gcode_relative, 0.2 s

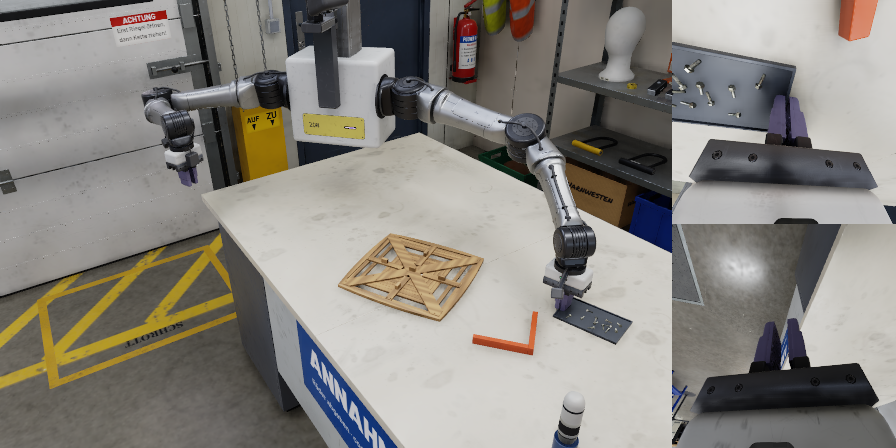R 410 -337 198, 0 0 -100, -97 25 0, 13. L 431 734 15, 0 0 -100, -38 -93 0, 3. Base. Camera 1607 678 896, -78 -36 -51, -38 92 -6

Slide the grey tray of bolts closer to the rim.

T2 G91 G1 X2.5 Y-8.4 Z2.0 A-0.1 B-0.5 C9.0 S0.0
